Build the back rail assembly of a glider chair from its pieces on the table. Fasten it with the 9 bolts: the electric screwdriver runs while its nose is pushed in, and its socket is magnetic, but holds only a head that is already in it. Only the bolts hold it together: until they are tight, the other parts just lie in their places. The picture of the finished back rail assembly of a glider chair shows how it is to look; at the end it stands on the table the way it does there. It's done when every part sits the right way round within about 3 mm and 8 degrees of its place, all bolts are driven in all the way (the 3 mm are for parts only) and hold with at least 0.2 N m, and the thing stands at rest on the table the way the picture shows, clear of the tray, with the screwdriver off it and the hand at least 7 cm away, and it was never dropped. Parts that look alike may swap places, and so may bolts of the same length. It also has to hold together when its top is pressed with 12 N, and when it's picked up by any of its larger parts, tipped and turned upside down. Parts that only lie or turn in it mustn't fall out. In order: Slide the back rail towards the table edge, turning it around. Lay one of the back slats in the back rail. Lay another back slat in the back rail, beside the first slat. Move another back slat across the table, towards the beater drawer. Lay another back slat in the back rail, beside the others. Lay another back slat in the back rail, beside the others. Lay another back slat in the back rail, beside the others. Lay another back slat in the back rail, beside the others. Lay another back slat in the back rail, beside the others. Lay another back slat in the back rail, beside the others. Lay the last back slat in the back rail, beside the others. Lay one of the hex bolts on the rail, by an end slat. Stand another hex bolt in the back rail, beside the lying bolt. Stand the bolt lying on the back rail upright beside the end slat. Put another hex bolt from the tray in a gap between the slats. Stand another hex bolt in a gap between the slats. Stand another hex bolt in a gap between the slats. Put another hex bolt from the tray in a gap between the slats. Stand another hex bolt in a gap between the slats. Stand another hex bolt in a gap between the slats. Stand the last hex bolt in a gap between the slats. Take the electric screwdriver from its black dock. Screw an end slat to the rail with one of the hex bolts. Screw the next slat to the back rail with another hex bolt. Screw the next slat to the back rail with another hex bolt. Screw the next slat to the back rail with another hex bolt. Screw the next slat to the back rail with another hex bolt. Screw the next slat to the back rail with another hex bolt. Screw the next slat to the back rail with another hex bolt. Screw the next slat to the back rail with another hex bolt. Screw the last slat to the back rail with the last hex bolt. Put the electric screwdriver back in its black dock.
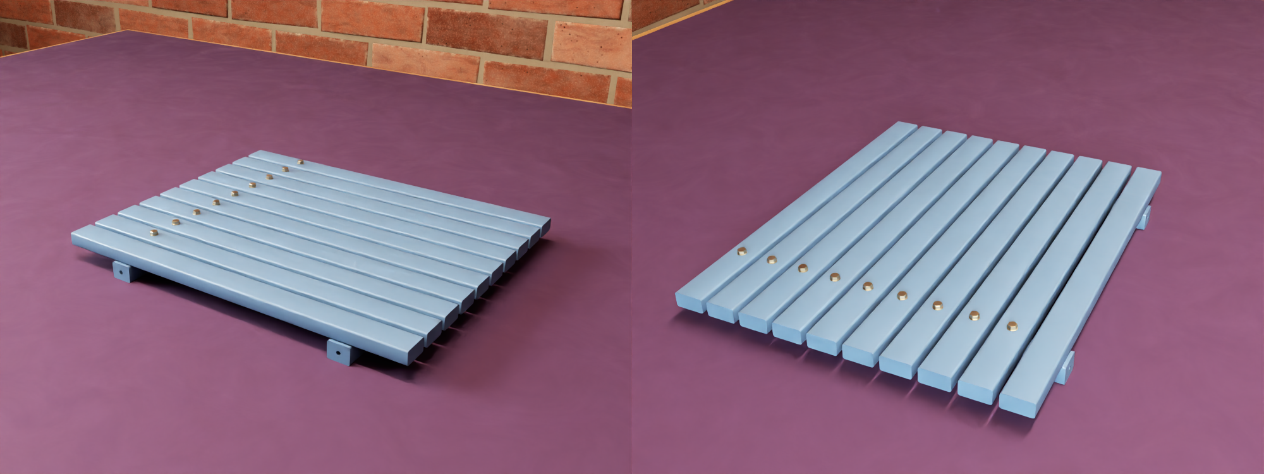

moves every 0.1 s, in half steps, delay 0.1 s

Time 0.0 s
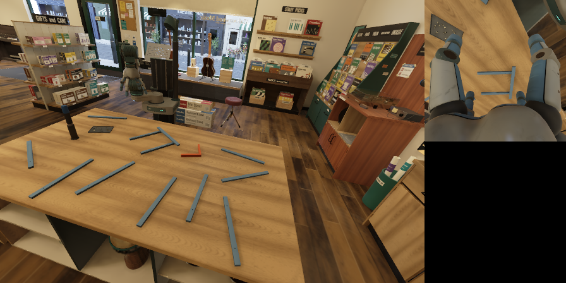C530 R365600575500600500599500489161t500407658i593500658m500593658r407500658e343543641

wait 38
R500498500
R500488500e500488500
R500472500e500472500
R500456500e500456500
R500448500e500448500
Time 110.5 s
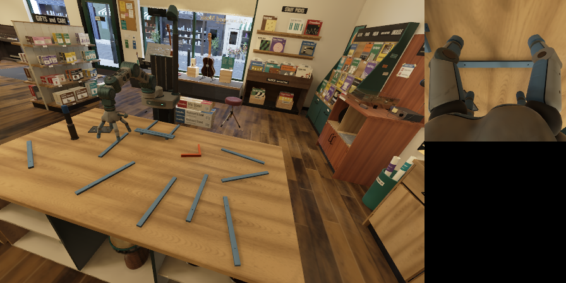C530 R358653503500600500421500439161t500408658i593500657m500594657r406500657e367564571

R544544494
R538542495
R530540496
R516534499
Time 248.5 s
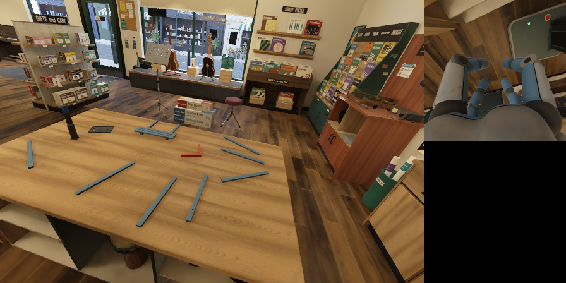C530 R238644348500600501516501401046t500467657i533500658m500532657r467500658e288529333

R512500515500506500500 B504500458
R512500515500506500500 B504500453
R513500514500506500500 B504500447
R513500514 B505500442
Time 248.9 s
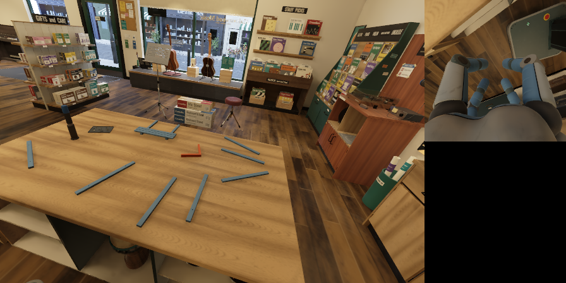C530 R249644362500600500498500400046t500467657i533500658m500532657r467500658e295529337

R515500510500504500500 B506500437
R513500511500506500500 B506500433
R513498508 B506500430
R512498506500504500500 B506500426
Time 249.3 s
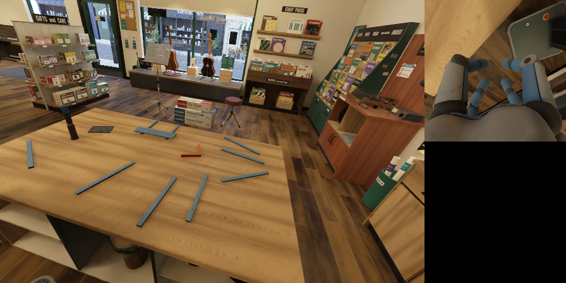C530 R269644379500600500472500404046t500467657i533500658m500532657r467500658e308529344

R509500505 B507500423
R510500505500504500500 B507500420
R510500504 B507500419
R509500502 B507500417
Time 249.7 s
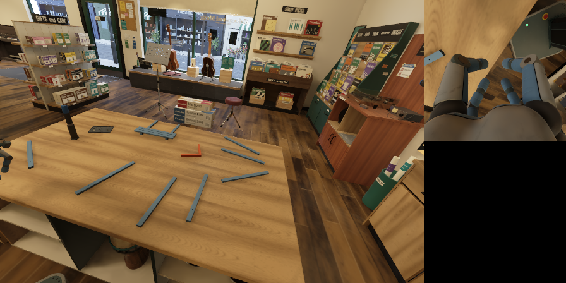C530 R290644389500600500451500413046t500467657i533500658m500532657r467500658e318529346

R506500502 B507500416
R504500500500502500500 B508500416
B508500417
B507500417
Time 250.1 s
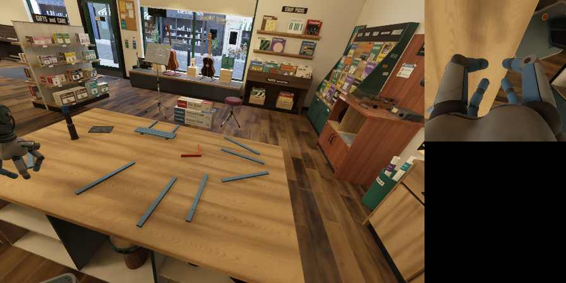C530 R319644396500600500427500431046t500467657i533500658m500532657r467500658e334529345

R498500499 B507500418
R496500501 B507500421
R493500502501498498500 B507500424
R491500502 B506500427
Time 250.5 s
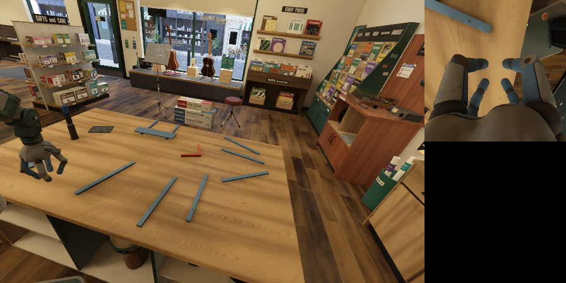C530 R340644395500600500414500448046t500467657i533500658m500532657r467500658e343529343

R492500501500496500500 B506500430
R492500503 B506500434
R490500506500496500500 B506500439
R486500506500496500500 B505500444
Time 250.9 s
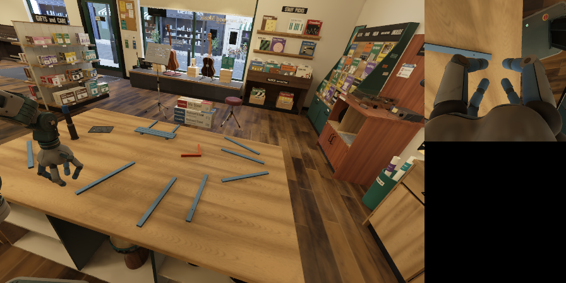C530 R359644390501600500406500465046t500467657i533500658m500532657r467500658e352529339

R484500507500496500500 B505500450
R485500508500496500500 B504500455
R483500511500494500500 B503500461
R483498509500494500500 B503500468
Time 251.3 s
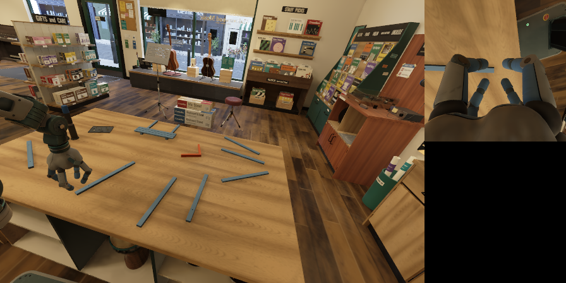C530 R370644386501600500403501477046t500467657i533500658m500532657r467500658e358529335

R482498510500494500500 B503500475
R481500515500494500500 B502500481
R481500513500494500500 B501500487
R482500511500494500500
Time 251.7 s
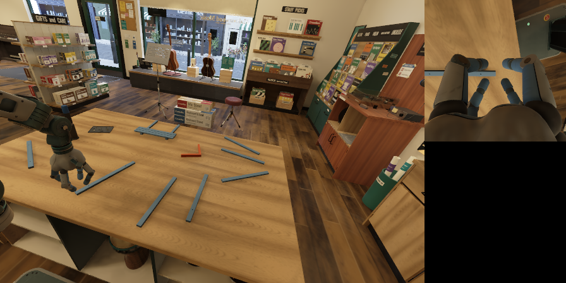C530 R372644385501600499402501479046t500467657i533500658m500532657r467500658e360529334

R482500511500494500500
R484500511
R490500507500496500500
hold
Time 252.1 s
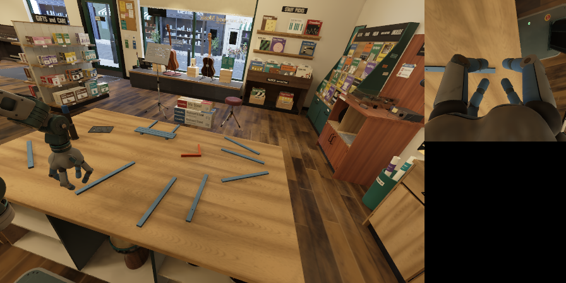C530 R369644387501600499403501475046t500467657i533500658m500532657r467500658e359529336

hold
hold
hold
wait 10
B506500502
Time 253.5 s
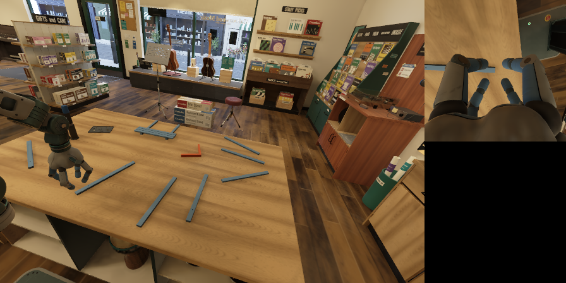C530 R369644387501600499403501475046t500467657i533500658m500532657r467500658e359529336

R497500503 B517500507
R492502508500498500500 B525500509
R492502508 B523500507
R499498498
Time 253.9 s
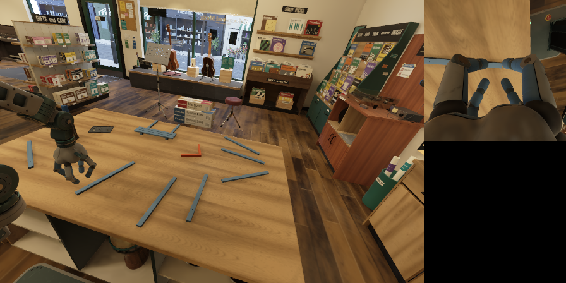C530 R368644399501600499404501472046t500467657i533500658m500532657r467500658e360529346

R506498492
R506498492500502500500
R504500499
hold
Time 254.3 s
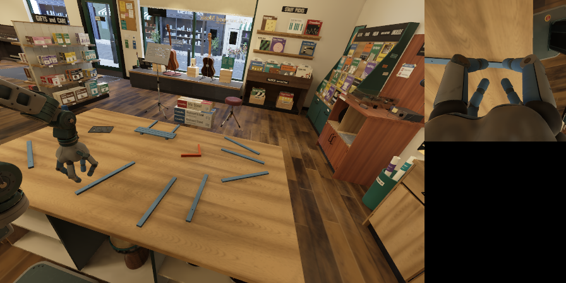C530 R369644398501600499404501473046t500467657i533500658m500532657r467500658e360529346

hold
R500500500
hold
hold
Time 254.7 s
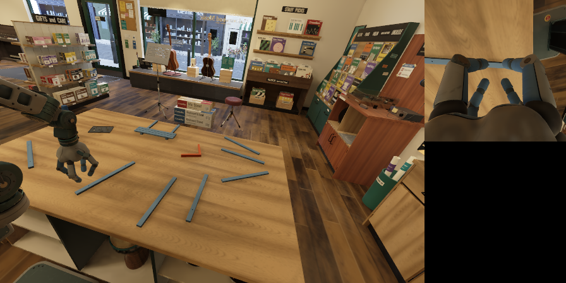C530 R369644398501600499404501473046t500467657i533500658m500532657r467500658e360529346

hold
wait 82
R497500503500498500500
R485498512500494500500
R467498525500490500500
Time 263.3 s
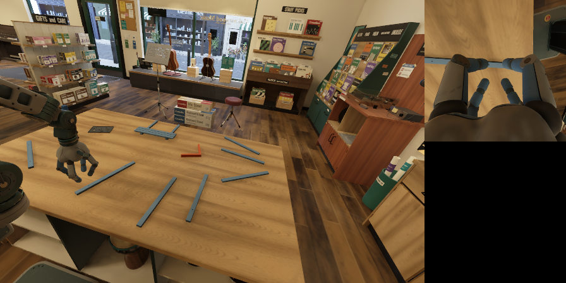C530 R368644398501600499404501471046t500467657i533500658m500532657r467500658e360529347

R447498542500482500500
R432498557500476500500
R423496563500472500500
R419494562500470500500
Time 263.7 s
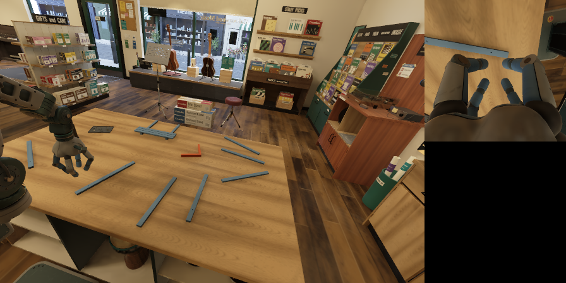C530 R356643408501600499409501458046t500467657i533500658m500532657r467500658e356530356

R417492562500470502500
R417494562500472502500
R416496559500474502500
R414496553500474500500
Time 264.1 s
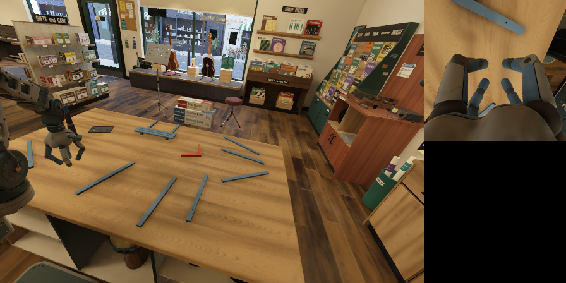C530 R341642420501600499419500441046t500467657i533500658m500532657r467500658e350531365

R412494551502472500500
R410494552502472501500
R409496550500474502500
R408496546500474500500
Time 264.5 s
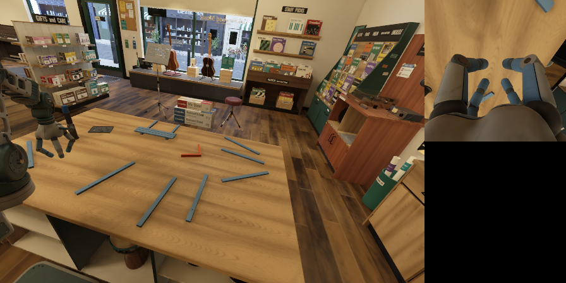C530 R322641431501600500432500426046t500467657i533500658m500532657r467500658e341534376

R406496543500474500500
R405496539500474502500
R404496537502476501500
R404496535502476501500
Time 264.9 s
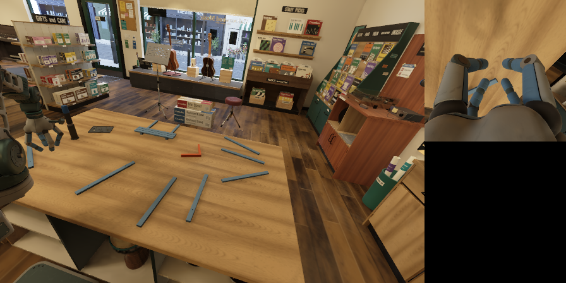C530 R299640442500600499450499413046t500467657i533500658m500532657r467500658e326539388

R401498533500474500500
R401498533500474500500
R400500528502476501500
R401500523502476501500
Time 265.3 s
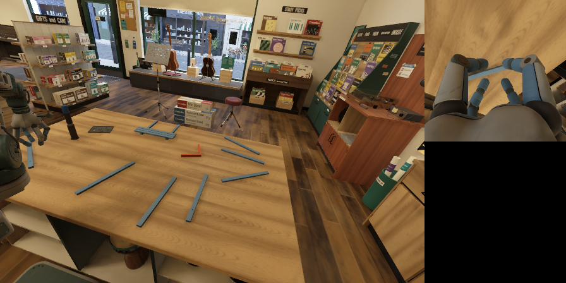C530 R281639448501600499465499406046t500467657i533500658m500532657r467500658e315542394

R402498519502476501500e438534524
R401498517500476500500
R405496516500476500500
R415496515502480501500
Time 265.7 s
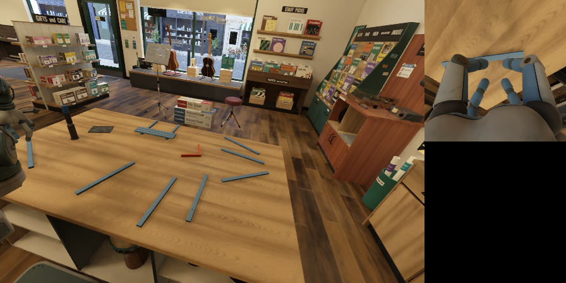C530 R259639452500600499482499402046t500467657i533500658m500532657r467500658e301549400

R439498511502486501500
R467498506500492502500
R484498504
hold
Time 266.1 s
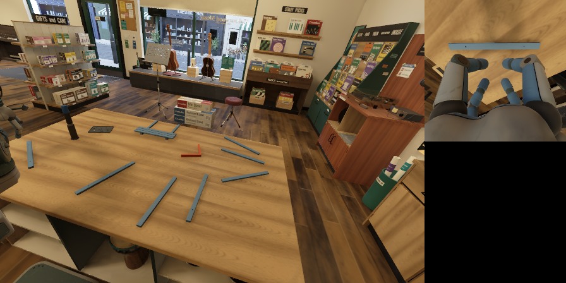C530 R245638455500600500494500400046t500467657i533500658m500532657r467500658e291554403

hold
hold
hold
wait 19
R502502501t500492500i508500500m500509500r492500500
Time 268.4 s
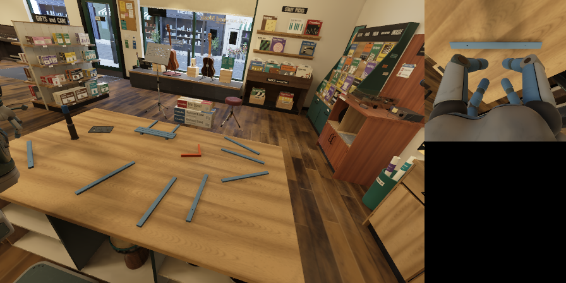C530 R245638455500600500494500400046t500467657i533500658m500532657r467500658e291554403

R506508507t500480500i520500500m500521500r480500500
R513516511t500471501i530500500m500531500r470500500
R521526519t500465500i536500500m500536500r464500500
R529536526t500463500i538500499m500537500r463500500
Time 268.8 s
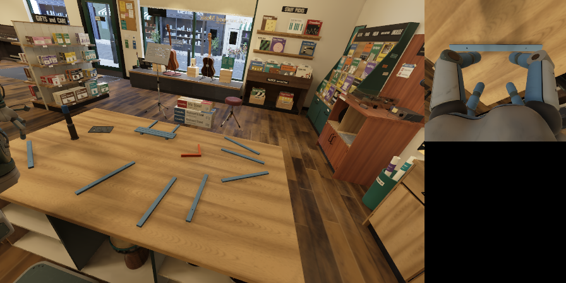C530 R247642458500600500494500400106t500437659i562500659m500562658r439500659e292556405

R534544528t500471499i532500499m500532499r468500499
R535548530m500520499
R534548528t500493499
R534546528
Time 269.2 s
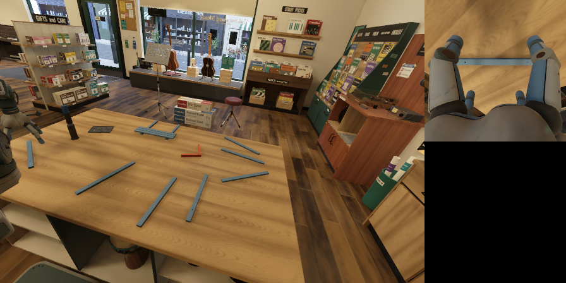C530 R255652464500600499494499400161t500407657i593500658m500593658r407500658e294561409

R536546528
R536544526
R529540524
R519536518
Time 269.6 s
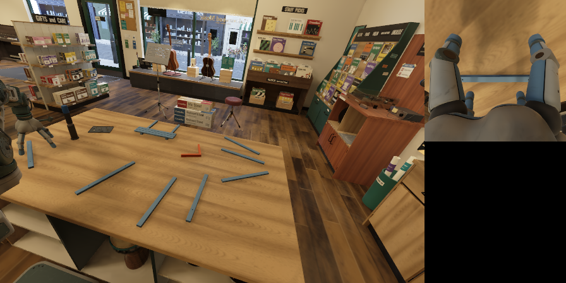C530 R261660469500600499494499400161t500406657i594500658m500593658r406500657e296565413

R509532510
R503526503
R500518500
R500510500
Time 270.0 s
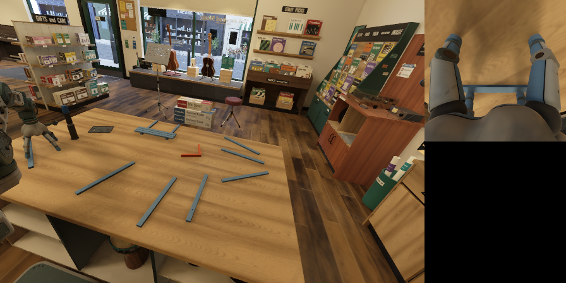C530 R263667471500600500494500400161t500406657i594500658m500594658r406500657e296569416

R500506500
hold
hold
hold
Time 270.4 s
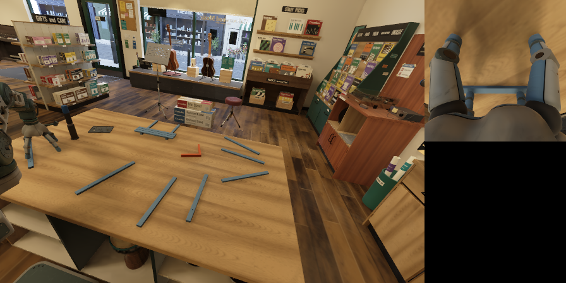C530 R263667471499600499494499400161t500406657i594500658m500594657r406500657e297569416

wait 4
Rm500499500
R497508497
R491512490
R485516483
R480520478m500498501
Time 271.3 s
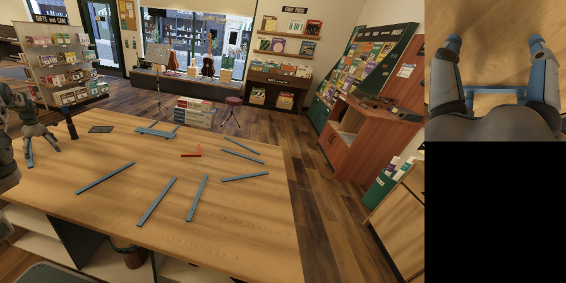C530 R262668470498600499494499400161t500406657i594500658m500595657r405500657e296569416

R478520479
R479508481r503500501
R473494474
R459480461t500501501
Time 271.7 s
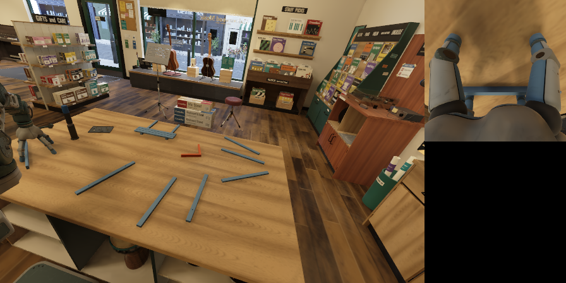C530 R256669465500600500494500400161t500406657i595500657m500593658r407500657e293568413

R449470455500502500500m500501500
R451466455500514498500r499500500
R456470457500528498500
R460478463500534500500
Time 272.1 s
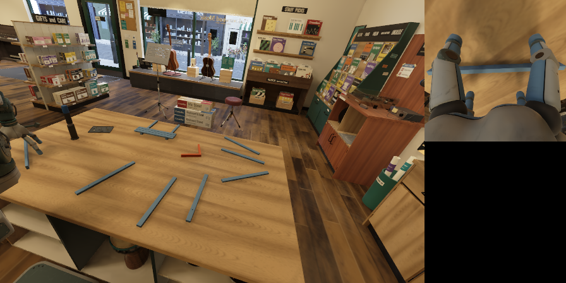C530 R246663456500600500483500401161t500406658i594500658m500594658r406500657e288563407

R465490468500534500500
R468498471500534500500
R471502476500536500500e487504491
R477504481498536500500
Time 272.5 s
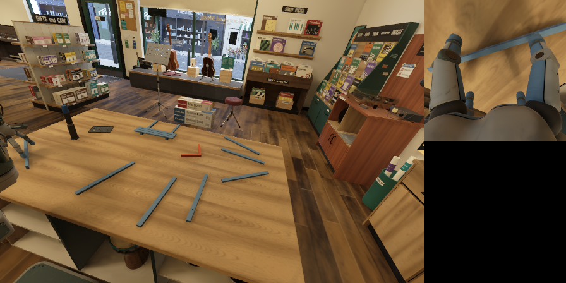C530 R239661449500600501458501409161t500406658i594500658m500594658r406500658e284562404

R482510486498534500500
R485516491500534500500
R492514494500534500500
R499512496500534500500
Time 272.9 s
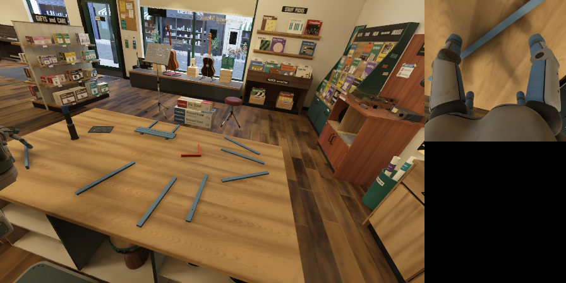C530 R236664447500600500438500421161t500406658i594500658m500594658r406500658e282563404

R497510497500532500500
R493506496500520500500
R492500492
R491498490
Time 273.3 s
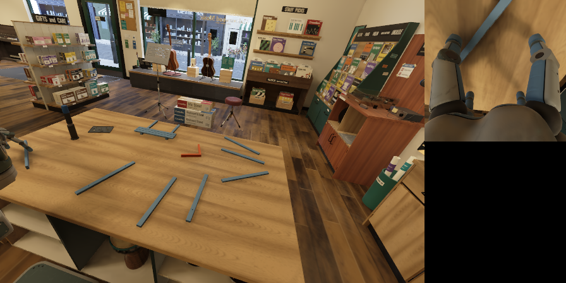C530 R235665446500600500425500434161t500406658i594500658m500594658r406500658e280563404

R489498490
R487500491
R489500490
R489500488
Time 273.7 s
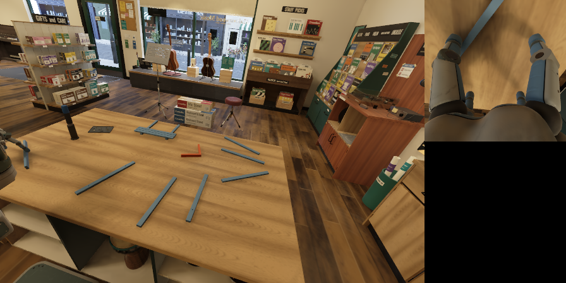C530 R233665444500600500425500434161t500406658i594500658m500594658r406500658e279563403

R489498490
R490496492
R492490494
R497480497
